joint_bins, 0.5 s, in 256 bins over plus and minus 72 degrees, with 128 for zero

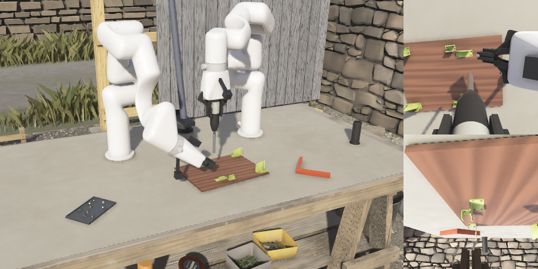R joints 12 14 -2 135 78 55 38, 469 -102 93, 1 81 -58, -100 1 0, 2. L joints 48 12 -1 94 0 75 46, 429 -60 281, 0 0 -100, 0 -100 0, 34. Camera 1772 -748 765, -84 40 -36, 43 91 1

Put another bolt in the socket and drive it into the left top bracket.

130 121 130 136 132 125 128 0 128 128 128 128 128 128 131 57
